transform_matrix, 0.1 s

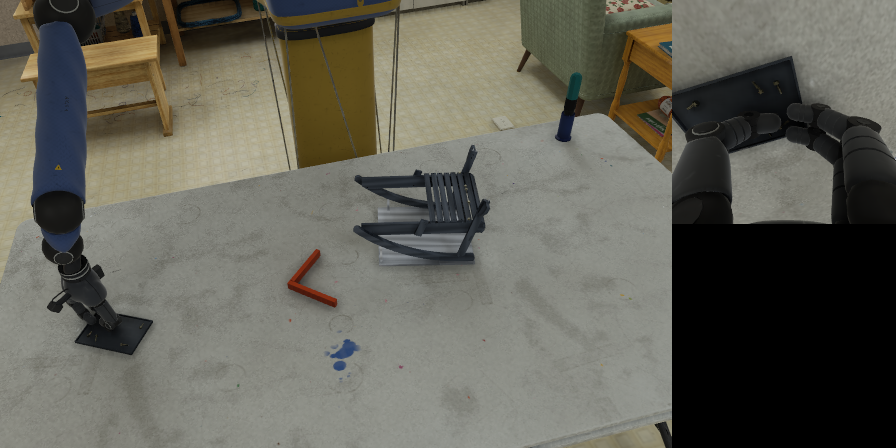R 771 -741 7, -9 -5 -99, -73 -68 10, 6, tips 0 -15 159, 15 13 160, -15 13 160. Base. Camera 1747 -315 1038, -74 11 -66, 21 98 -7
matrix: 0.677 -0.731 -0.093 0.771 -0.736 -0.675 -0.049 -0.741 -0.026 0.102 -0.994 0.007; gripper: 0.006; thumb: 0.000 -0.015 0.159; index: 0.015 0.013 0.160; middle: -0.015 0.013 0.160
base: 0.000 0.000 0.000

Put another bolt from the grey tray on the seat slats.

matrix: 0.677 -0.730 -0.095 0.771 -0.735 -0.676 -0.051 -0.741 -0.027 0.104 -0.994 0.005; gripper: 0.000; thumb: 0.000 -0.011 0.159; index: 0.015 0.008 0.159; middle: -0.015 0.009 0.160
